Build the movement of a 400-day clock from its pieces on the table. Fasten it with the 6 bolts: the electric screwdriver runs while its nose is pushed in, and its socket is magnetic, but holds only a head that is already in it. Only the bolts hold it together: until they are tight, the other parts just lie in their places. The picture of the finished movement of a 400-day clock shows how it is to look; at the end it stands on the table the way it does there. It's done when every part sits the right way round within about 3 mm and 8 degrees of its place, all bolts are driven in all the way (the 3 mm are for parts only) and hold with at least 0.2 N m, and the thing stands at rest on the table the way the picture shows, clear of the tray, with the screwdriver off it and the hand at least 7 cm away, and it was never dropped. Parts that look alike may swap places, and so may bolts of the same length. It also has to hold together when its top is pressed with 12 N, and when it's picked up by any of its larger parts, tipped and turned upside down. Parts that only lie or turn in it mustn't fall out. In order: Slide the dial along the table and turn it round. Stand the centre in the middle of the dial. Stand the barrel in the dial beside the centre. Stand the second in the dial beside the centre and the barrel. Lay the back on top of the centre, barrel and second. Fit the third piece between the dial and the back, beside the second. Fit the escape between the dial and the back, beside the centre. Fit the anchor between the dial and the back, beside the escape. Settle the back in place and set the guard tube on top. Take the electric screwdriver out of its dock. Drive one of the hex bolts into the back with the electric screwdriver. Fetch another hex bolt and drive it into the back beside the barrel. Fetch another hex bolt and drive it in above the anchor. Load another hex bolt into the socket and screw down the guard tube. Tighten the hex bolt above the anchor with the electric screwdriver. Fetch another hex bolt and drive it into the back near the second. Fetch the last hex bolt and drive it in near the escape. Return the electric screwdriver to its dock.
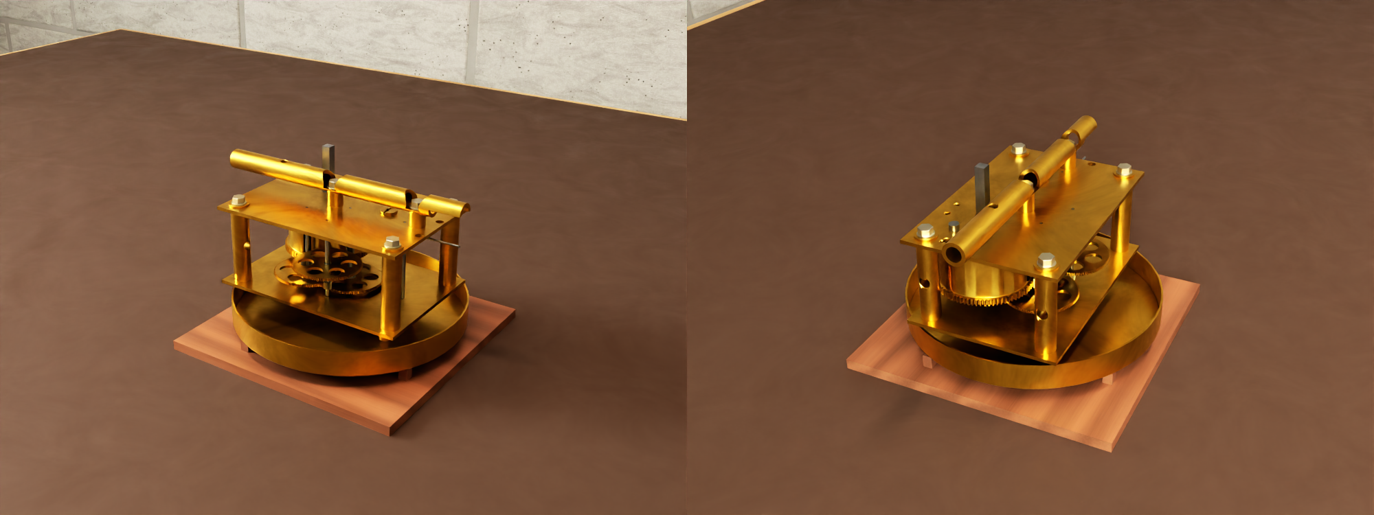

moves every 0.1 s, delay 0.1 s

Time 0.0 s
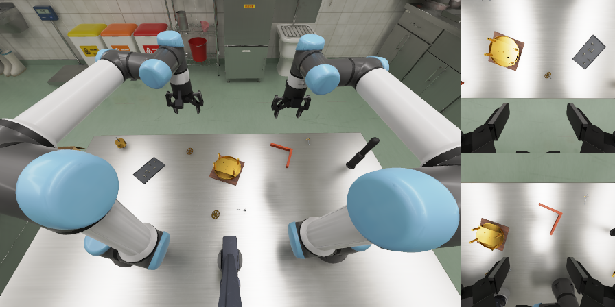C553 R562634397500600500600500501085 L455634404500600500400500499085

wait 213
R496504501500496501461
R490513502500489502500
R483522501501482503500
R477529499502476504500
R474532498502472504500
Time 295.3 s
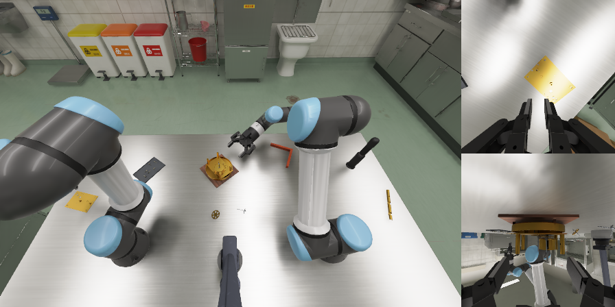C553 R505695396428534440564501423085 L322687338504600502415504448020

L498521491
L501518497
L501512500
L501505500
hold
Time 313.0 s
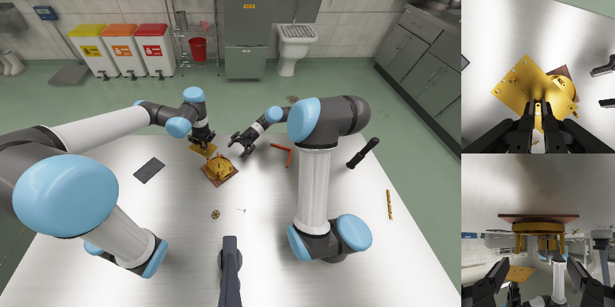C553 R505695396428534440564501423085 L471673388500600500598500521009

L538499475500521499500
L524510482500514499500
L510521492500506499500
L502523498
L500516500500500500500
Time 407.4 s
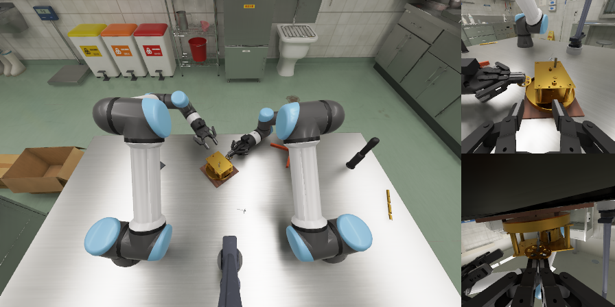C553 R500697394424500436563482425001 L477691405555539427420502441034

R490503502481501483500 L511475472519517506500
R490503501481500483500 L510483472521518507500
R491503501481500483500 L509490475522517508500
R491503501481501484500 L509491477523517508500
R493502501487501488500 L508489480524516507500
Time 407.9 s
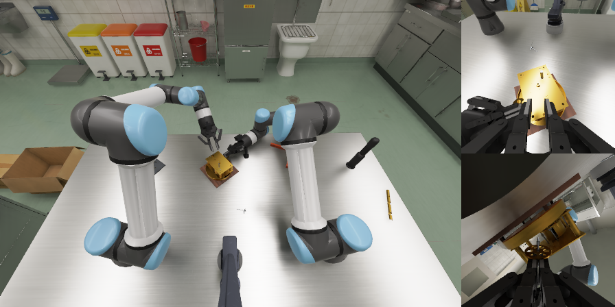C553 R495698395423501436550438440001 L482681391527571435405508470020

R497501500495500495500 L507487482525515507500
L508485484526514506500
L507485486526512505500
L507487487528511505500
L507493487528510504500
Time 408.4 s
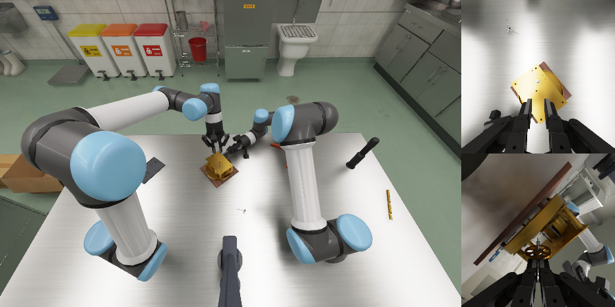C553 R494699395423501436545430445001 L486674382505595470400505499020

L505505489522508503500
L503517492516505501500
L502522495509502500500
L501519498
L500512500
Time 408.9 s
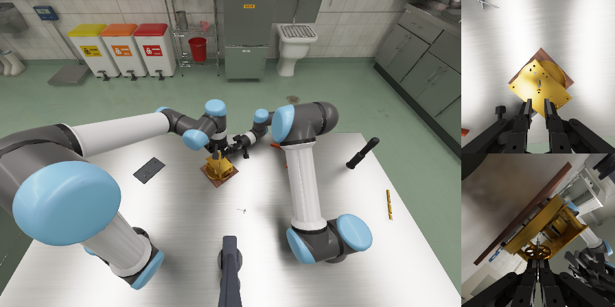C553 R494699395423501436545430445001 L488680378500600500401500510020

hold
hold
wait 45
L500501500
L499506501
L499512501500500499500
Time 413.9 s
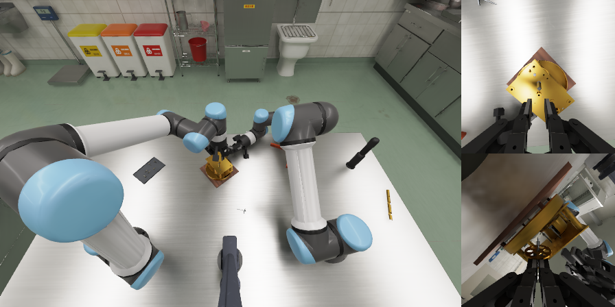C553 R494699395423501436545430445001 L488682378500600500401500510020

L499514501
L499514500
L499512500
L500508500
L500506500
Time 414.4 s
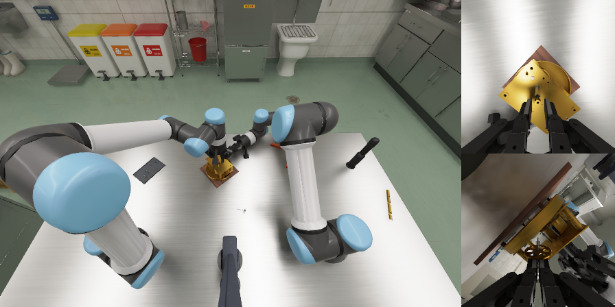C553 R494699395423501436545430445001 L487688378501600500400501510020

L500505499
hold
hold
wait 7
L500500500500500500480
hold
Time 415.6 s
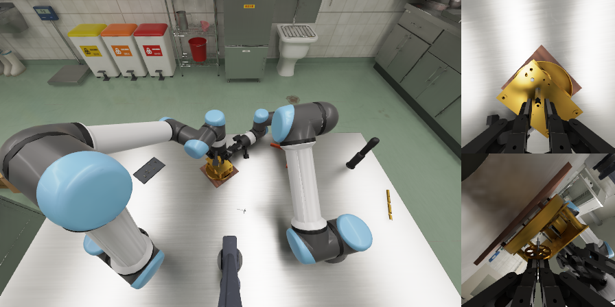C553 R494699395423501436545430445001 L488690378501600500401501510020

hold
hold
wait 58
R499500500
R496500497
R493500494499500500500
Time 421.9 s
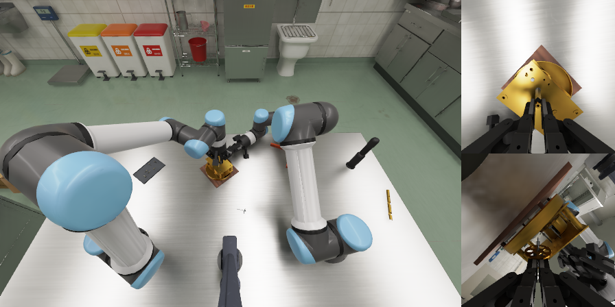C553 R494699395423501436545430445001 L488690378501600500401501510009

R492499493
R492499494500500500500
R492500495501500501500
R493501495502500501500
R494500495502500501500
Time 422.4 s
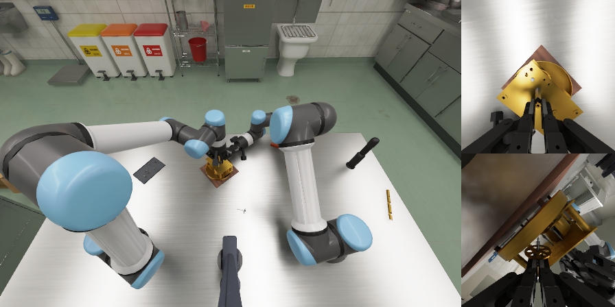C553 R489699392423501436545430445001 L488690378501600500401501510009

R495500497
hold
hold
R500500500
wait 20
R500500500501500501500
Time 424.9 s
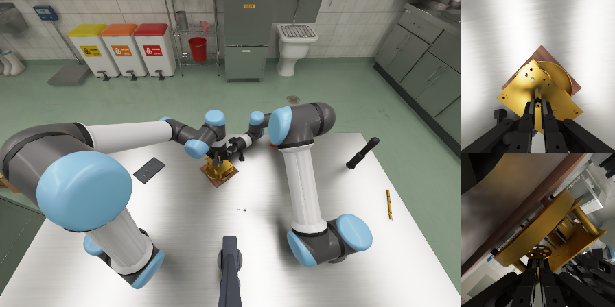C553 R487699390423501436546432444001 L488690378501600500400501510009

R499501499
R499501499501499501500
R499501499501499501500
hold
hold
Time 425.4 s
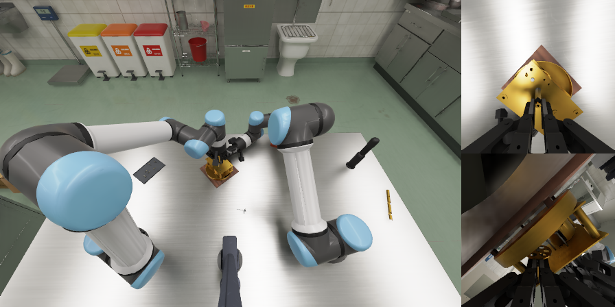C553 R487699390424501435548433443001 L488690378501600500400501510009

hold
hold
hold
hold
hold
hold
hold
hold
hold
hold
hold
hold
hold
hold
hold
hold
hold
hold
hold
R500501500
R500502501
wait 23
R501501500
R501501499502500499500
